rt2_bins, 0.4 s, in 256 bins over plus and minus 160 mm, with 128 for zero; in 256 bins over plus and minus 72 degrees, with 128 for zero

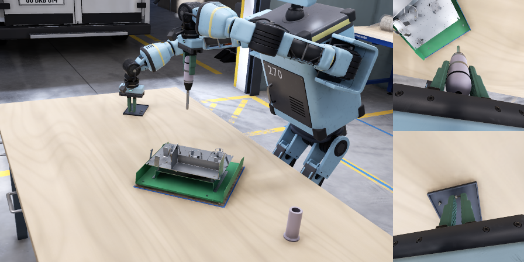R 545 -549 784, -3 -6 -100, 83 -56 0, 11. L 498 -60 1107, -2 0 -100, 1 -100 0, 36. Base. Camera 1226 1378 1546, -44 -81 -39, -89 45 6

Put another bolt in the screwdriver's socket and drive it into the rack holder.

0 126 123 129 128 128 92 236 128 128 128 128 128 128 255 128 128 128
